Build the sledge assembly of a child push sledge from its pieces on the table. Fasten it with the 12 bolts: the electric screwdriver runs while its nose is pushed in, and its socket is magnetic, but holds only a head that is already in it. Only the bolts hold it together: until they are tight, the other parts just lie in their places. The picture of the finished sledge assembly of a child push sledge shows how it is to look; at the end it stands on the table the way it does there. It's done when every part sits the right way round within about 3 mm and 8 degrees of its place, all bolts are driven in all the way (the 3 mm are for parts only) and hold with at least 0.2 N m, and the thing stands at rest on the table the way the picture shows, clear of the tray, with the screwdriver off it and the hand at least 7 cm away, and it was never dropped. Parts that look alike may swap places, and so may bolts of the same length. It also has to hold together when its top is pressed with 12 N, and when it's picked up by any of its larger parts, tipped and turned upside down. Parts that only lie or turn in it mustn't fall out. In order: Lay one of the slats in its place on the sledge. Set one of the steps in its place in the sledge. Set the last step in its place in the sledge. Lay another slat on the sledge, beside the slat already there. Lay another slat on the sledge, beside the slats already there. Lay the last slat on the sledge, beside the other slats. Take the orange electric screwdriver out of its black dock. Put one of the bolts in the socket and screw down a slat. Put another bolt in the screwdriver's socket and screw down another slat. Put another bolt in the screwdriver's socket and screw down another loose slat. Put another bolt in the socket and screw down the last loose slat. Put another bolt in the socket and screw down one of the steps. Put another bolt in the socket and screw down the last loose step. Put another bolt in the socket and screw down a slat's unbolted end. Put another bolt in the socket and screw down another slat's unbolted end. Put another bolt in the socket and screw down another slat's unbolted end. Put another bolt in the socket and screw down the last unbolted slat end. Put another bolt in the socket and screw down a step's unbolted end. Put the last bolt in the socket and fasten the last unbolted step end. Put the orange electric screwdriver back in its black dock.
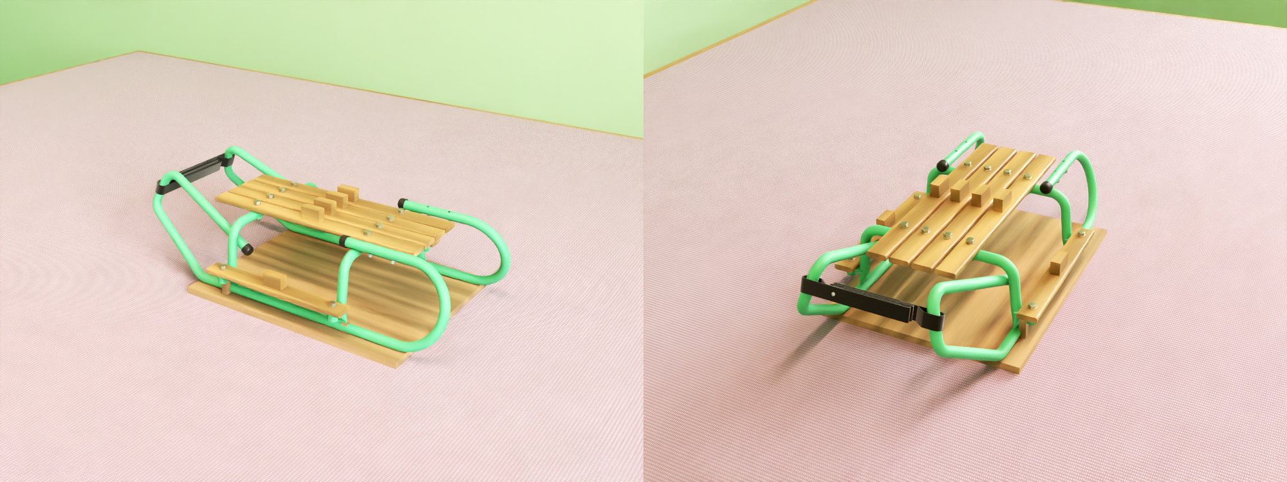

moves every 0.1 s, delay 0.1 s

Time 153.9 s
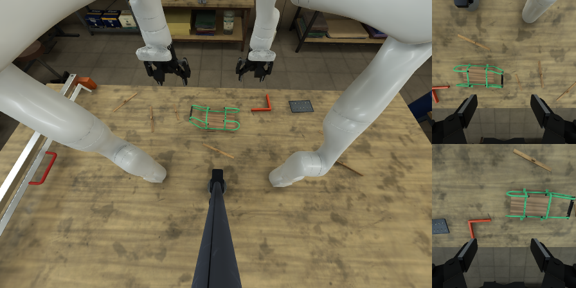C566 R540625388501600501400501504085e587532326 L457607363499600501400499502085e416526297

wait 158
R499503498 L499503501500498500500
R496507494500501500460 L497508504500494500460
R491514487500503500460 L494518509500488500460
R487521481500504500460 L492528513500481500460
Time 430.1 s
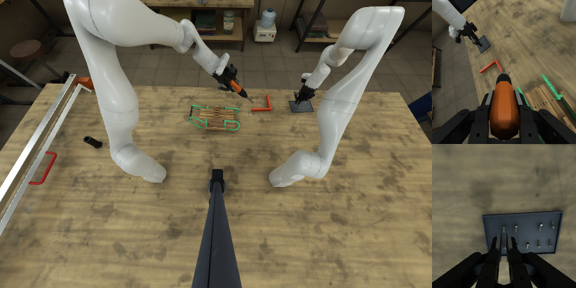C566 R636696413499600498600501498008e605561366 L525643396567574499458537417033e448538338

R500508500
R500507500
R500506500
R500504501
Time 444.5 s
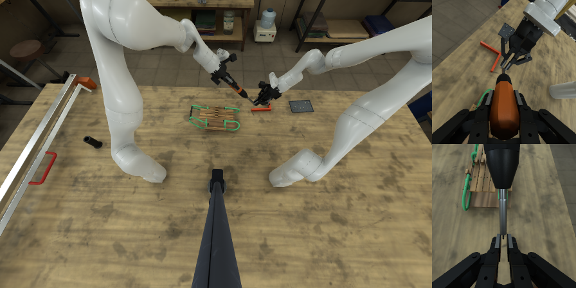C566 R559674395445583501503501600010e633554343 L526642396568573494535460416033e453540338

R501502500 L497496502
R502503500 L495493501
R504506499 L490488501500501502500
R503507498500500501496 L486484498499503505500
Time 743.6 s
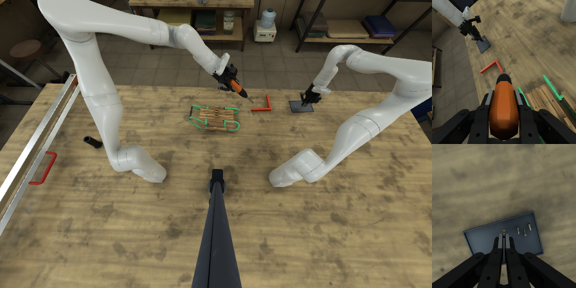C566 R639693407493598481407501537002e660590350 L525643396568574499459537417033e402556370

R449492489486526508500
R447491489487526509500
R447492489488526511500
R448492490489526512500
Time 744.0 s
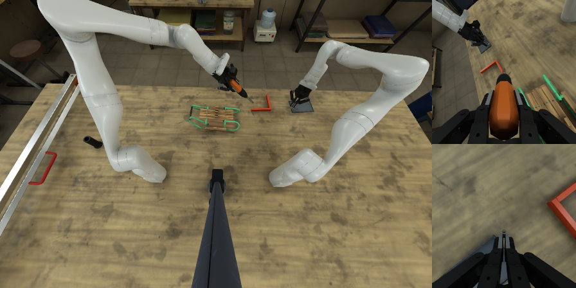C566 R616689402472591469427501569002e657591355 L525643396568574499459537417033e402556370

R448492491490526513500e512510492
R447491492492526514500
R447491492493526515500
R449490493495525515500
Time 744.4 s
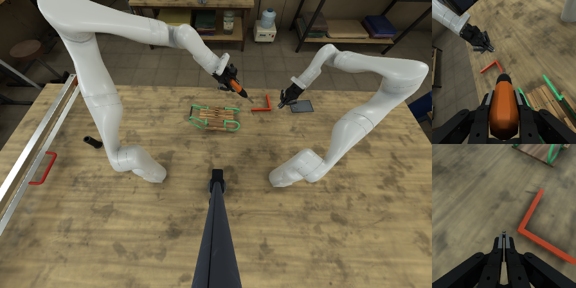C566 R597686398449581472453501588002e662594350 L525643396568574499459537417033e402556370

R453492493496525515500
R456491493497524514500e525514470
R457489495499522513500e528525469
R461487496500518511500
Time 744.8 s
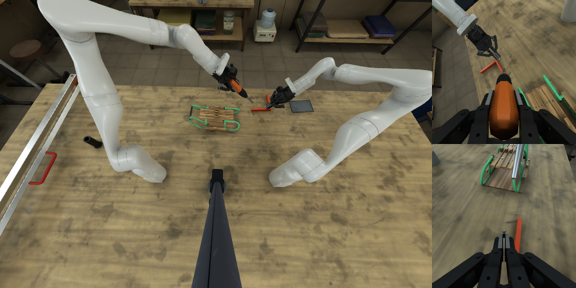C566 R574682395426567491489501599002e671599340 L525643396568574499459537417033e402556370

R466486497501514509500
R476487499501509506500
R484490500
R492493501501502501500
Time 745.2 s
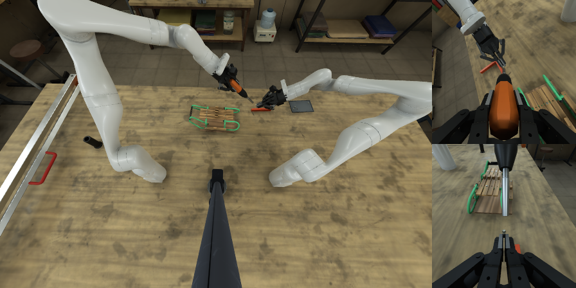C566 R562677395420560501503501600002e673600337 L525643396568574499459537417033e402556370

R495496500
hold
hold
hold
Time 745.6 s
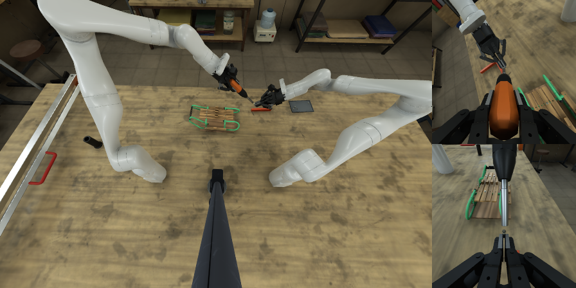C566 R561676395420560502503500600002e672599337 L525643396568574499459537417033e402556370

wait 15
R499499500
R498499500
R497498500
R496498501
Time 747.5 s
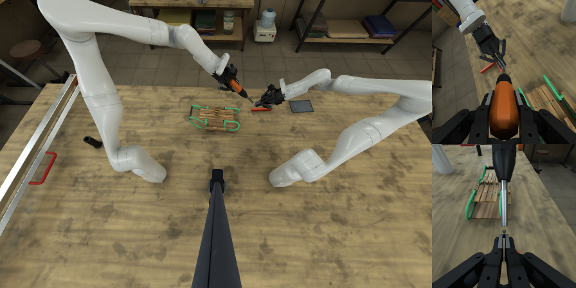C566 R560676395420560502503500600002e672599337 L525643396568574499459537417033e402556370

R497498501
R498497500
R498497500
hold
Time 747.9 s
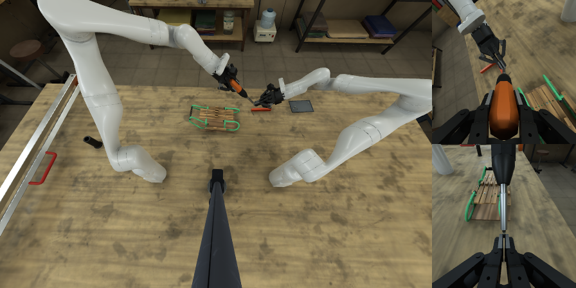C566 R560675395420560502503500600002e672598337 L525643396568574499459537417033e402556370

R497499500
R498500500500500500500
R498500500500500497500 L500500500
R499498500500500492500
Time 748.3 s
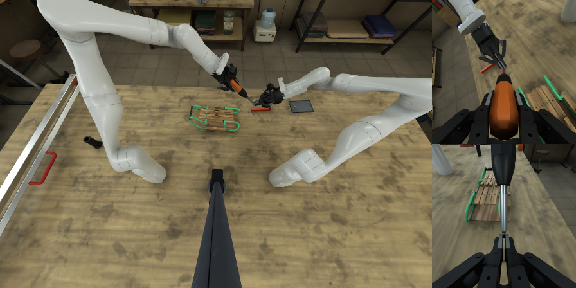C566 R559675395421561502503500600002e671596338 L525643396568574499459537417033e402556370

R499497500500500487500
R500497500499500485500
R500497499499499484500
R502496500500499485500
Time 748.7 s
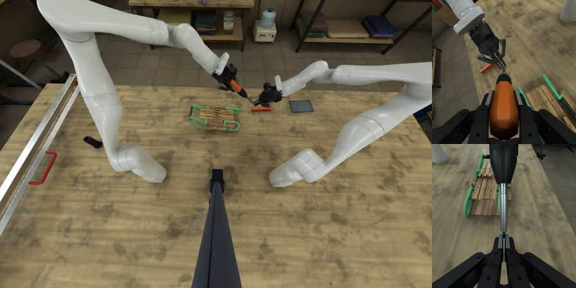C566 R559674395433574502504501600002e658577342 L524642396568574499459537417033e402556370

R502496500500500487500 L501500500499499499500
L501500501494493500500
R500499500500500498500 L500500501488488501500
L501499501487486501500
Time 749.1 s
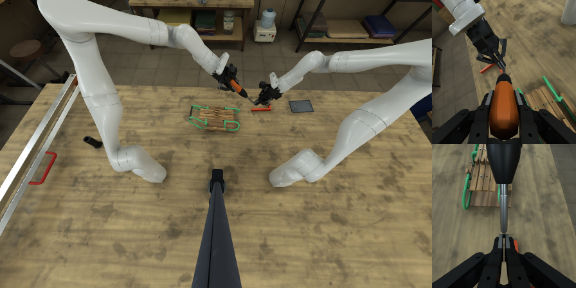C566 R560674395445584501503501600002e649567342 L525642396568573498466529410033e403556369

L500499501487486501500
L500499500487486501500
R500499500 L500499501486486501500
L500500501487486500500
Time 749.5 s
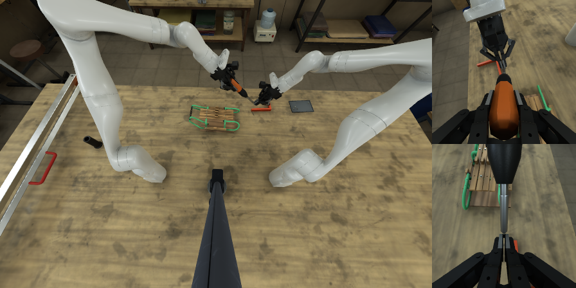C566 R560673395445584501503501600002e649567342 L525642396568574497485509402033e405554368

L501499501487486501500
L501499500487486501500
L500499500487486501500
L499499500487486500500
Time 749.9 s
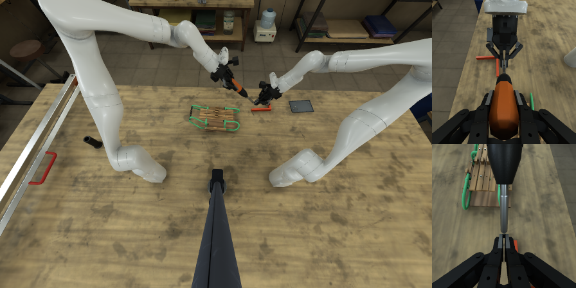C566 R560673395445583501503501600002e649567342 L526642396567574496503492400033e407551366

L499499501487486500500
L500498501487486501500
L500498501487486501500
L499499501487485501500
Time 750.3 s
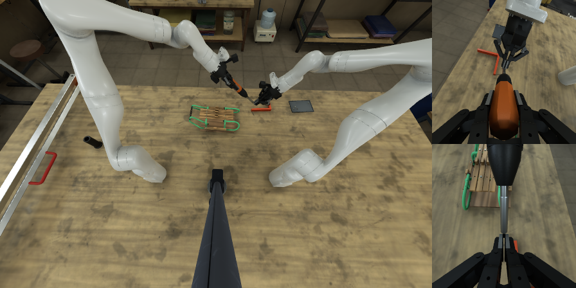C566 R560673395445583501503500600002e649567342 L526641396567574495525470408033e410550364

R500500500 L499499501489487500500
R499500500 L499499501494493500500
R499499500
L500499501500499500500
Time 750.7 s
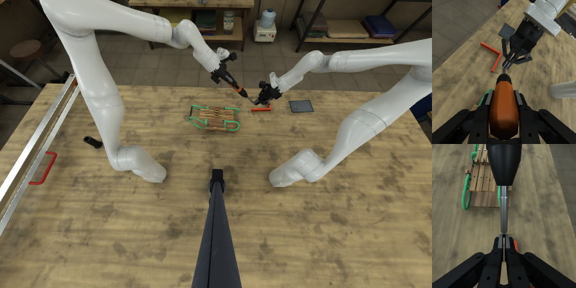C566 R560673395445583501503501600002e649567342 L526641397568573494536460415033e411549363

hold
hold
hold
hold
L500499500
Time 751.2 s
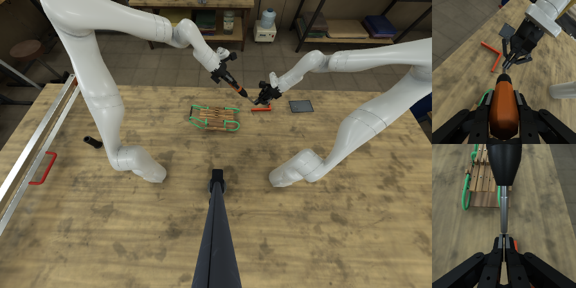C566 R560673395445583501503501600002e649567342 L526641397568573494536460416033e411549363

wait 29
R500501500500500500514
R500501500500500500504
R501501500
hold
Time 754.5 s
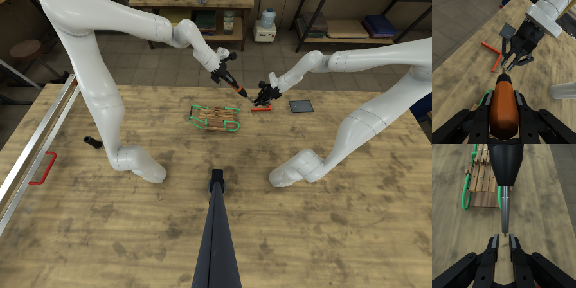C566 R560673395445583501503501600012e649567343 L526641397568573495536461416033e411549363

R501500500
R500501500
L499498500
R502503499 L497496499
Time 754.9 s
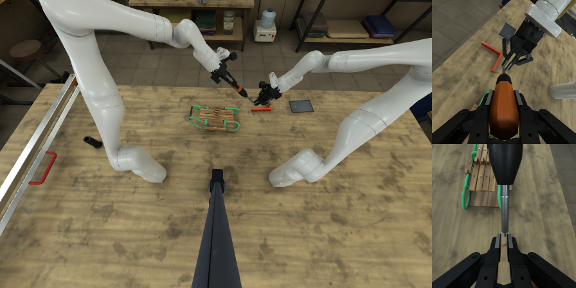C566 R560674395445583501503501600010e649568343 L526641397568573495536461416033e411549363

R504504499 L496494499500501501500
R504506499 L494492496499504505500
R501506500500500501496 L492490494499506509500
R494505499500500502500 L491488492500508513500
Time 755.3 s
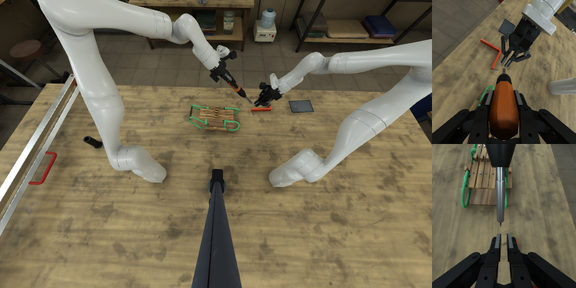C566 R561676395444583501503501600010e651569343 L523638395560580490535463414033e414546360

R487504499500500503500 L492488490502511515500
R479501499500500503500 L493489489503512517500
R471497499500500504500 L493489489504513519500
R463493500501500505500 L493488488505515520500
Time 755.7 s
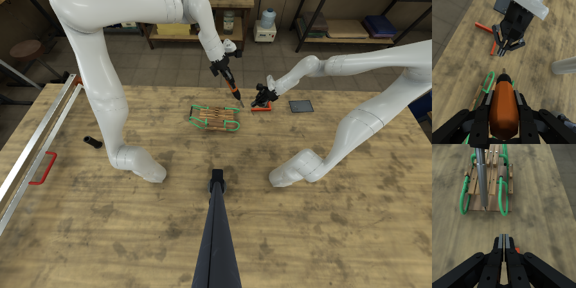C566 R552676395440580501503501600002e649571347 L520634391538591485528473408033e426544357

R457493499500500505500 L493487487508517521500
R449492499500500506500 L492488487510519521500
R449495499500500507500 L493492488511518519500
R455499500501500506500 L493498491510515515500
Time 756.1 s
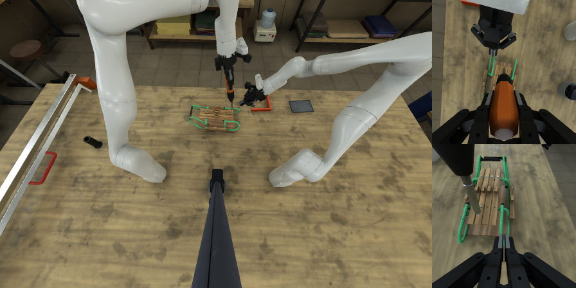C566 R530674395433574501503501600002e642573356 L515630385504600494506494400033e441544353

R468505501501500505500 L495504494507511510500
R478510501 L496507497504507506500
R490513502500501502500 L498507498502503503500
R497512501 L499505499
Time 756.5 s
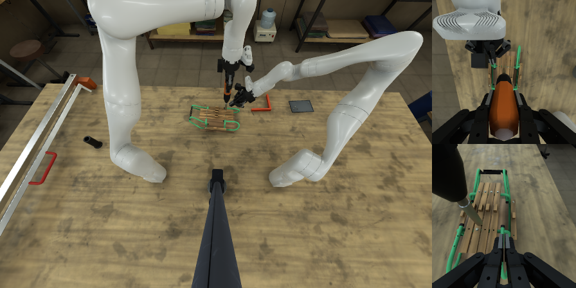C566 R522678395430572501503501600002e638578364 L514634384496600500498500400033e446544351

R502510501 L501502499
R501508500
R500505501
R500505500
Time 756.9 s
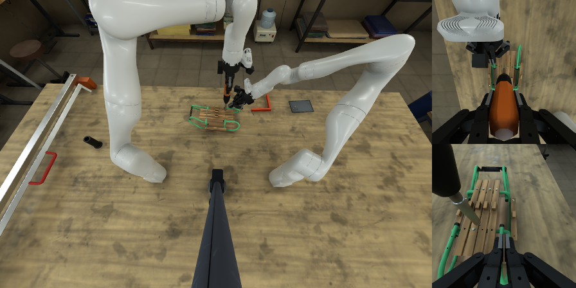C566 R522680395430571502503501600002e638580365 L514634384496600500498500400033e446544351

hold
hold
hold
hold
R501505499
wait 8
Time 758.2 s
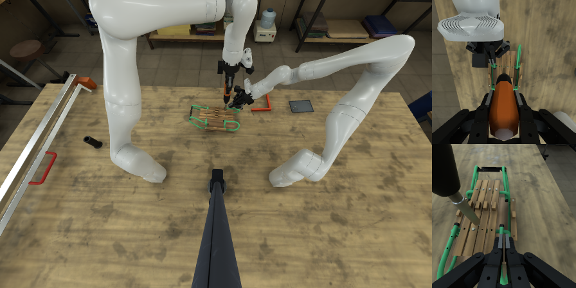C566 R522680395430571502503500600002e639580365 L514634384496600500498500400033e446544351

hold
hold
hold
hold
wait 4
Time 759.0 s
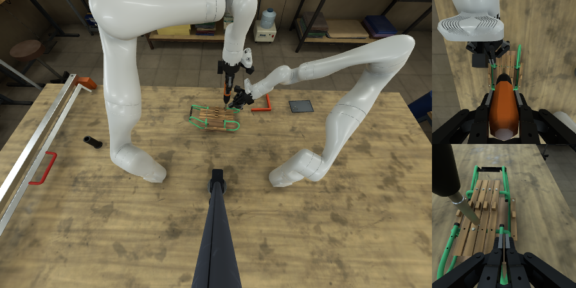C566 R522680395430571502503500600002e639580365 L514634384496600500498500400033e446544351

L500499500
L500501500
L500503500
L501505500
L502506500
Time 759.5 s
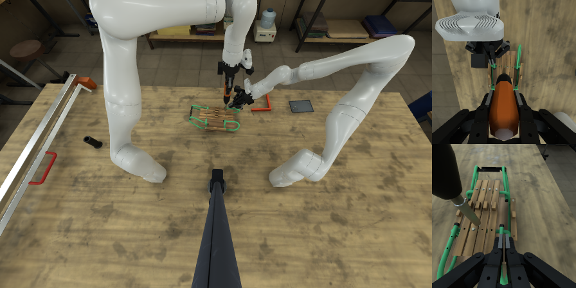C566 R522680395430571502503500600002e639580365 L514636384496600500498500400033e446545351

L502505500
L501503500
L500501500
L500501500
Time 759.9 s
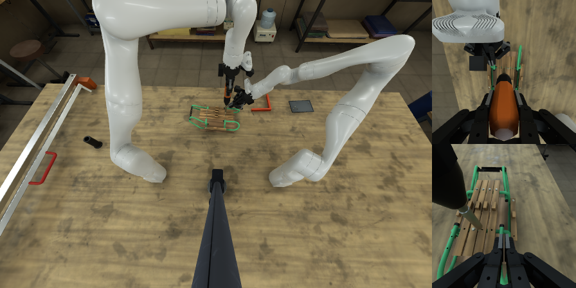C566 R522680395430571502503500600002e639580365 L515638384496600500498500400033e447545352

L499500500
L499500500
hold
L500500500
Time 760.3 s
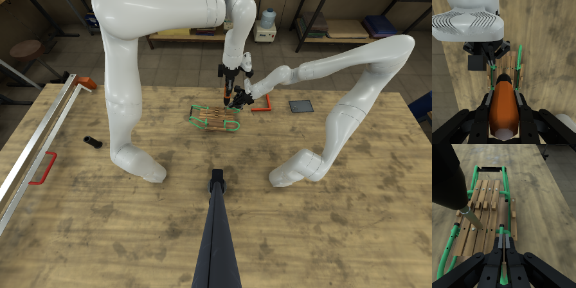C566 R522680395430571502503500600002e639580365 L514638384496600500498500400033e446545352

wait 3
L501501500
hold
L500502501
hold
L500503501
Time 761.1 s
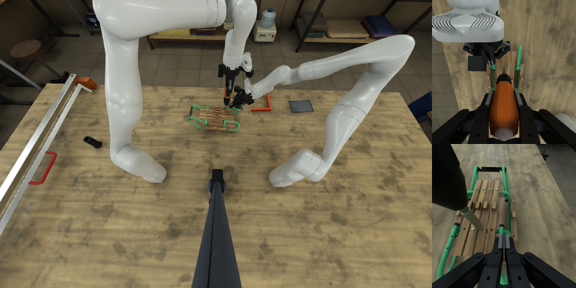C566 R522680395430571502503500600002e639580365 L514638384496600500497499400033e447545352

hold
hold
hold
hold
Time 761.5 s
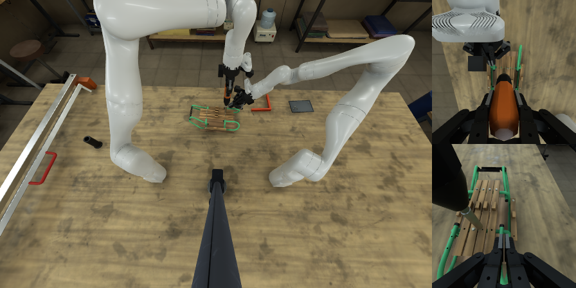C566 R522680395430571502503500600002e639580365 L515638384496600499498499400033e447546352

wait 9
L500501500
L500499500
L500498500
L500498500
hold
L500498501
hold
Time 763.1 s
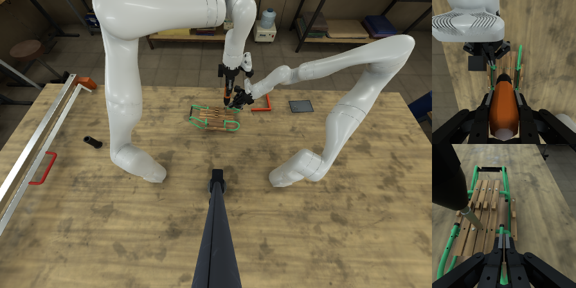C566 R522680395430571502503500600002e639580365 L515638384496600500497500400033e447545352

hold
L500499500
hold
L500500500
hold
hold
L500501500
hold
hold
L500502500
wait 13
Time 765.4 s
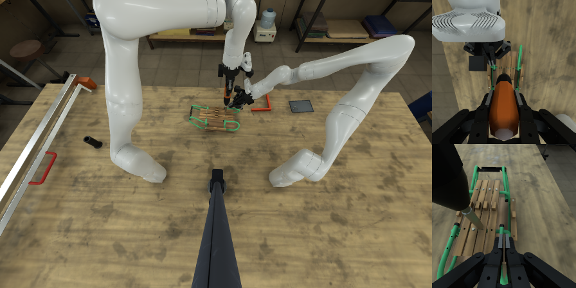C566 R522680395430571502503500600002e639580365 L515638384496600500498500400033e447545352

L500500500
L500499500
L501498500
L501498499
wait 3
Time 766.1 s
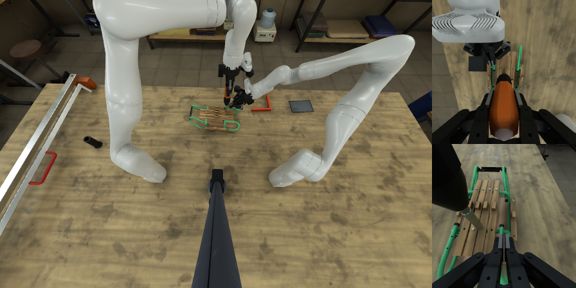C566 R522680395430571502503500600002e639580365 L515638384496600500497500400033e447545352

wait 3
L500499501
L500500501
hold
L500501500
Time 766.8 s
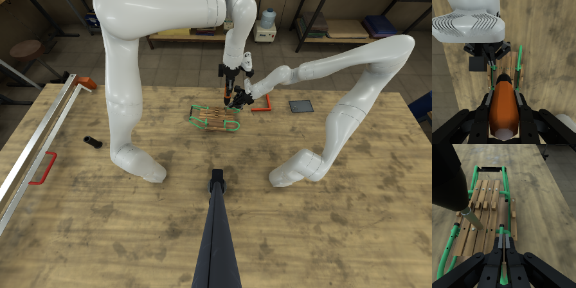C566 R522680395430571502503500600002e639580365 L515638384496600500498500400033e447545352

hold
L500500500
L500500500
hold
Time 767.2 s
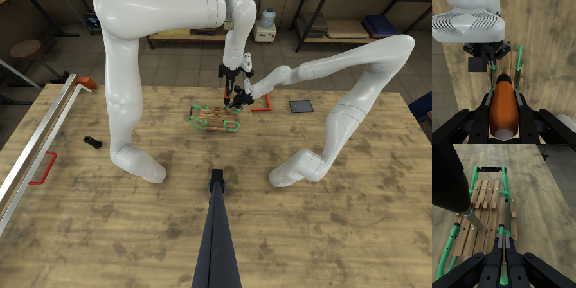C566 R522680395430571502503500600002e639580365 L515639384496600500498500400033e447546352

hold
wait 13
L499499499
L499500499
hold
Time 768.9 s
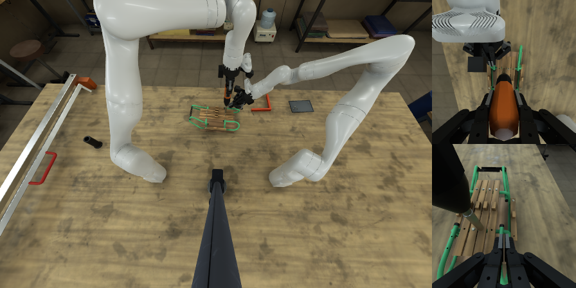C566 R522680395430571502503500600002e639580365 L515639384496600500498500400033e447545352

L500501500
L501502499
L500503499
L500502499
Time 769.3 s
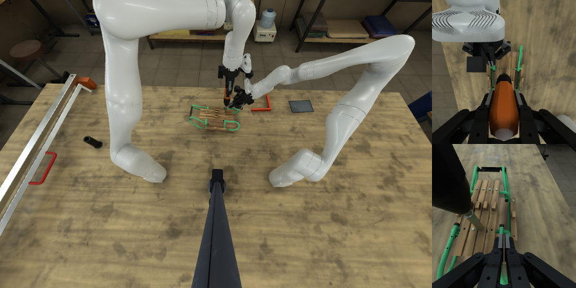C566 R522680395430571502503500600002e639580365 L515640384496600500498500400033e447545352

L500504500
L500505500
hold
L499504499
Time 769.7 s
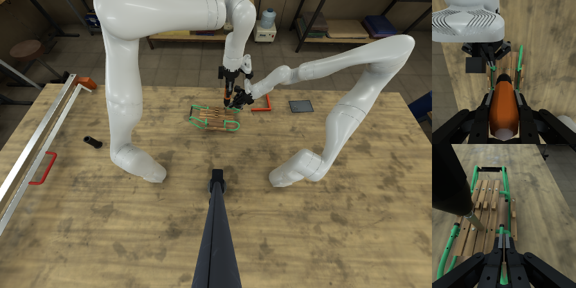C566 R522680395430571502503500600002e639580365 L515640384496600500498500400033e447545352

hold
hold
L500504500
hold
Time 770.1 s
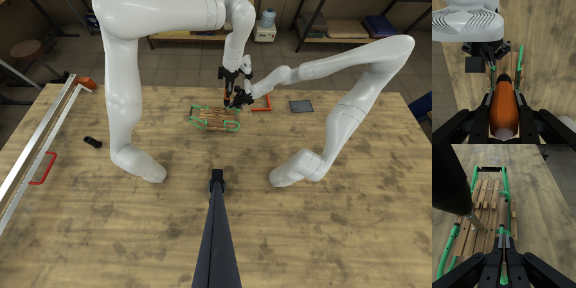C566 R522680395430571502503500600002e639580365 L515641384496600501498501400033e447545352

hold
hold
L500504500
L500504501
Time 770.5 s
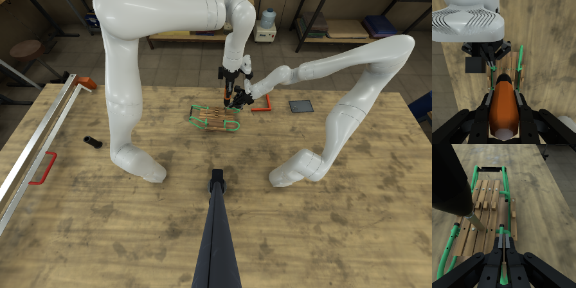C566 R522680395430571502503500600002e639580365 L515641384496600501498501400033e447545352

L500505501
L500505501e499504506
L499505501
hold
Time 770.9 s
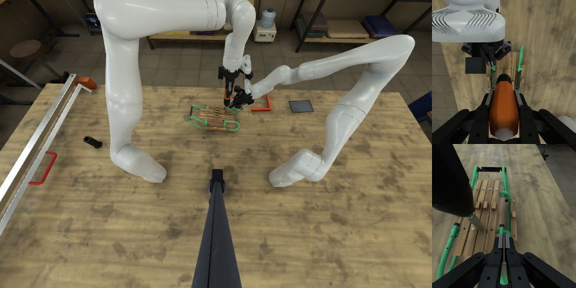C566 R522680395430571502503500600002e639580365 L515641384496600500497500400033e447546353

L499505500
hold
hold
hold
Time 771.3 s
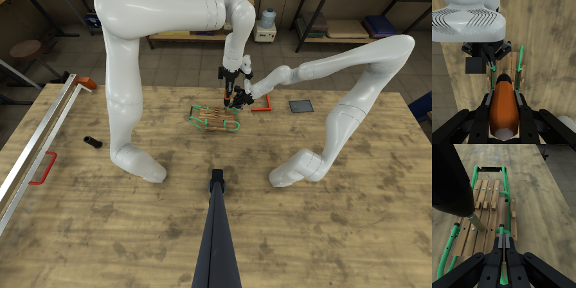C566 R522680395430571502503500600002e639580365 L515641384496600500497500400033e447546353

hold
L500505500
hold
hold
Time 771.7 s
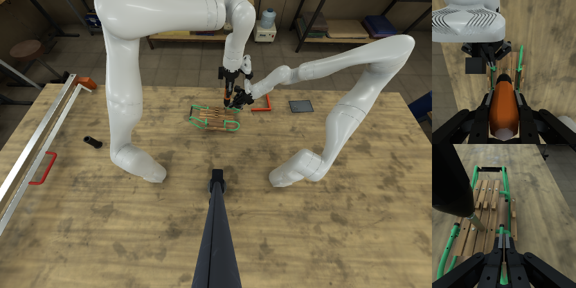C566 R522680395430571502503500600002e639580365 L515641384496600500497500400033e447546353

hold
hold
L499505500
hold
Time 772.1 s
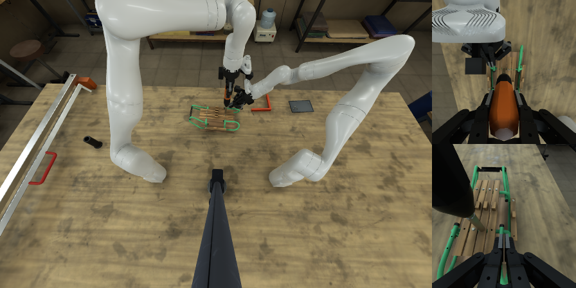C566 R522680395430571502503500600002e639580365 L515641384496600500497500400033e447546353

hold
hold
hold
L500505501
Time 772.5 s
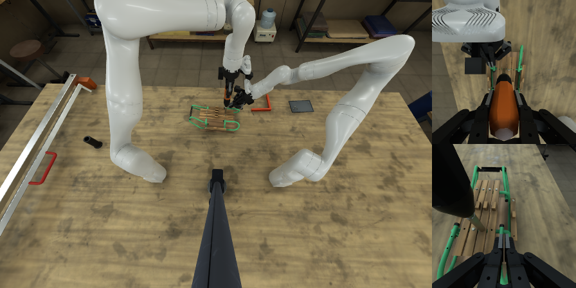C566 R522680395430571502503500600002e639580365 L515641384496600500497500400033e446546353

hold
hold
hold
L500504500
